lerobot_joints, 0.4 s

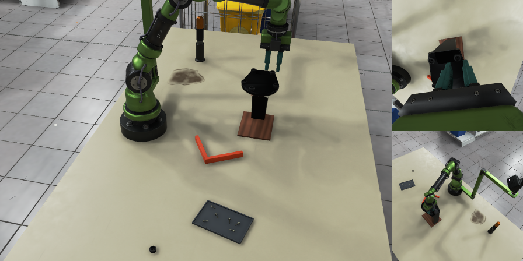R joints -20 23 -3 79 -27 93 78, 436 139 233, 0 -1 -100, 100 3 0, 27. Camera 465 -1109 898, -19 77 -61, 97 23 -1
{"j1.pos": -20.0, "j2.pos": 23.3, "j3.pos": -2.9, "j4.pos": 79.0, "j5.pos": -27.1, "j6.pos": 92.9, "j7.pos": 77.9, "grip.pos": 29}

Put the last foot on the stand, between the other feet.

{"j1.pos": -13.1, "j2.pos": 15.6, "j3.pos": -5.3, "j4.pos": 85.6, "j5.pos": -26.4, "j6.pos": 94.2, "j7.pos": 67.3, "grip.pos": 30}
